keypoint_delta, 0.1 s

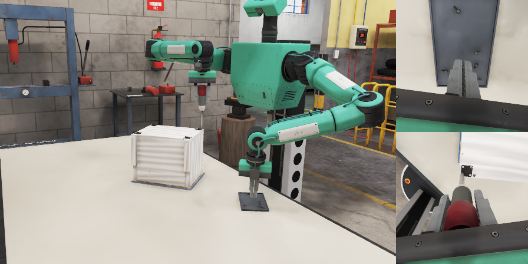R 21 232 1511, 1 100 -1, -100 1 3, 36. L 208 518 1204, 1 100 7, 98 1 -19, 2. Base. Camera 559, 0 24 97, 100 -2 0

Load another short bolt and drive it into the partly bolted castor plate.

R500503499489501503508500503 L500500500495500501504500499 B500500500
